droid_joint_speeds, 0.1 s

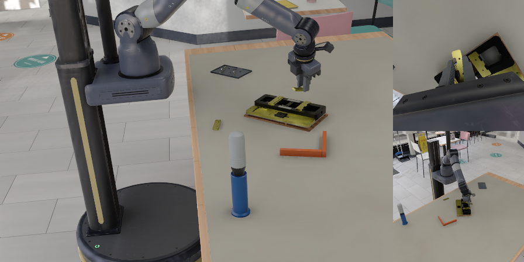R joints 26 64 54 23 68 -62, 613 -176 95, 7 36 -93, 46 -84 -29, 19. Torso joints 513. Base. Camera 230 -1797 763, 1 90 -44, 100 -5 -8

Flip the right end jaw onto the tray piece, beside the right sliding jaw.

[0.28, 0.22, -0.29, 0.39, -0.21, -1.41, 1.00, 0.000, 0.000, 0.000, 0.00]
